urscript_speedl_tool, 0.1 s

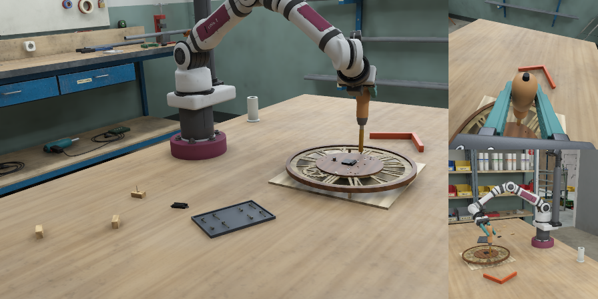R 339 239 1110, 39 50 77, 89 0 -46, 34. Camera 428, -2 31 95, 100 6 0

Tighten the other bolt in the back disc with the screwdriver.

speedl(in_tool([-0.005, 0.000, 0.004, 0.00, 0.00, 0.00]), a=5)
rq_move(253)
